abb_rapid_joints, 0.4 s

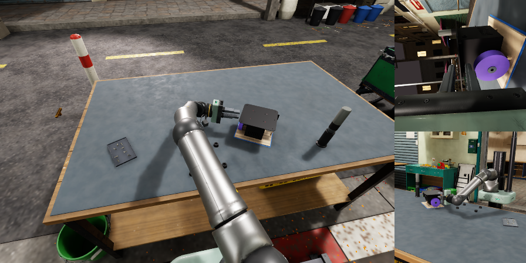R joints -17 79 -35 52 -45 93 31, 655 -178 109, -33 -94 -4, 1 3 -100, 18. Torso joints 440. Base. Camera 12 136 693, 69 -13 -71, -18 -98 0
MoveAbsJ [-16.8,78.6,-34.7,51.6,-45.5,93.5,30.6], vmax, fine, tool0;
g_MoveTo 17.9;
Set_torso [440.3];
Set_base [0.0,0.0,0.0];

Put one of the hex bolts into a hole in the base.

MoveAbsJ [-14.0,65.5,-27.9,56.2,-36.9,86.6,26.9], vmax, fine, tool0;
Set_base [0.0,-0.1,0.0];
